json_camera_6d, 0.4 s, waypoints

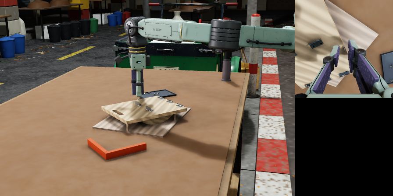R -35 -26 1549, 2 96 28, -14 -27 95, 18. Base. Camera 483, -2 -96 -28
{"arm": {"position": [-0.035, -0.026, 1.549], "rotation": [-0.991, 0.055, -0.125, -0.136, -0.270, 0.953], "gripper": 0.018}, "base": [0.000, 0.000, 0.000]}

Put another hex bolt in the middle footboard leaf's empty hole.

{"arm": {"position": [-0.030, -0.019, 1.551], "rotation": [-0.828, -0.115, -0.549, -0.516, -0.225, 0.826], "gripper": 0.018}, "base": [0.000, 0.000, 0.000]}
